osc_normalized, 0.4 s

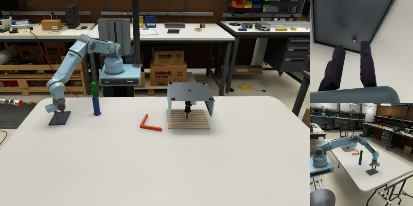R 653 -254 42, -1 -1 -100, -55 83 0, 25. Base. Camera 1883 246 811, -87 4 -49, 4 100 1

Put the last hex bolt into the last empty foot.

[0.008, -0.028, -0.046, 0.013, -0.007, -0.050, 0.70, 0.000, 0.000, 0.000]
